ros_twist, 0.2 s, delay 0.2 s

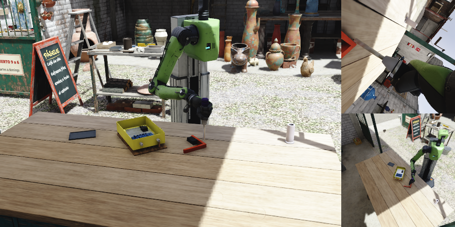R 564 -353 947, 77 -62 -11, 62 78 -10, 0, tips 36 63 103, 19 35 71, 6 34 70, -9 30 66. Base. Camera 1873 -1265 1590, -81 45 -37, 50 87 -3

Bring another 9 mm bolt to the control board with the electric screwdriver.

twist: {linear: {x: 0.000, y: 0.000, z: 0.000}, angular: {x: 0.00, y: 0.00, z: 0.00}}
gripper: {position: 0.000}
thumb: {thumb_x: 0.000, thumb_y: 0.000, thumb_z: 0.000}
index: {index_x: 0.000, index_y: 0.000, index_z: 0.000}
middle: {middle_x: 0.000, middle_y: 0.000, middle_z: 0.000}
ring: {ring_x: 0.000, ring_y: 0.000, ring_z: 0.000}
cmd_vel: {linear: {x: 0.000, y: 0.000}, angular: {z: 0.00}}
